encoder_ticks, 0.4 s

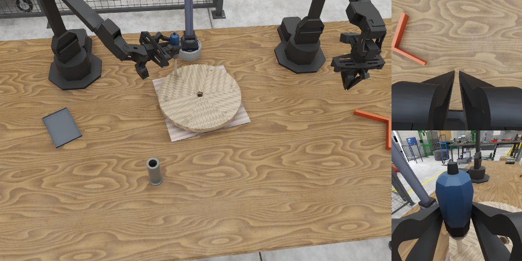R joints 50 0 123 83 62 64, 166 -64 958, -46 82 -34, 87 49 -1, 31. L joints 0 -7 103 0 78 0, 400 469 957, 10 0 -100, -1 -100 -1, 6. Camera 1031 -111 1744, -54 8 -84, 11 99 2
2618,2044,3444,2989,2757,2776,31,2052,1968,3225,2044,2936,2045,6

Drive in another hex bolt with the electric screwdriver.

2618,2042,3448,2993,2756,2769,21,2052,1968,3225,2044,2936,2045,6
